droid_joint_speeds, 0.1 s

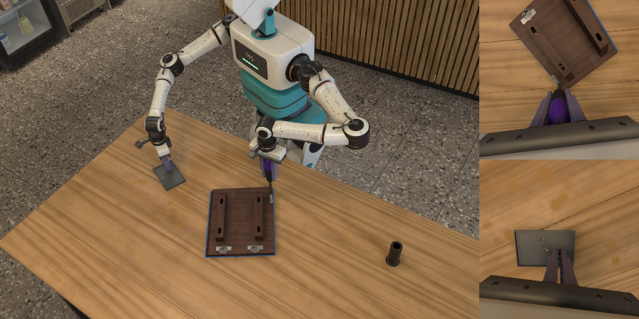R joints 74 16 -93 60 -100 76 59, 561 -118 16, 0 0 -100, -24 -97 0, 6. L joints 77 78 -84 134 -97 86 -102, 315 301 139, 0 -1 -100, 37 -93 1, 31. Torso joints 371. Base. Camera 974 1223 1479, -34 -59 -74, -80 59 -10

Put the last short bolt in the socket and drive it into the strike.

[0.00, -0.03, 0.01, -0.07, 0.02, 0.01, -0.04, 0.97, -0.02, -0.02, -0.01, -0.02, -0.03, -0.02, 0.00, 0.82, 0.000, 0.000, 0.000, 0.00]
